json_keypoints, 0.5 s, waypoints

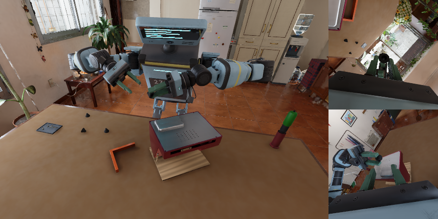R 521 -86 359, 36 86 -37, 70 -51 -50, 44. L 541 1 349, 35 -88 -32, 51 -11 85, 28. Base. Camera 1099 147 649, -82 -14 -55, -19 98 3
{"right": {"points": [477.1, -188.6, 402.9, 498.6, -69.5, 374.9, 543.1, -102.2, 343.0]}, "left": {"points": [498.9, 106.2, 387.9, 553.2, -2.0, 369.6, 528.6, 3.2, 328.9]}, "base": [0.0, 0.0, 0.000]}

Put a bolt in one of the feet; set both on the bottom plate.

{"right": {"points": [470.2, -275.9, 409.3, 490.6, -174.2, 343.5, 532.0, -203.5, 331.7]}, "left": {"points": [501.5, 106.2, 394.0, 544.2, -0.8, 358.9, 540.1, 5.6, 340.4]}}
